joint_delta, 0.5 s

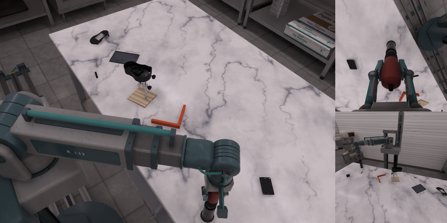R joints 43 88 39 39 1 -88 -99, 446 -362 178, 2 2 -100, -83 55 0, 37. Torso joints 691. Base. Camera 141 -568 972, 36 54 -76, 83 -56 0

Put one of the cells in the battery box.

R500500500500500500500525 B500500500
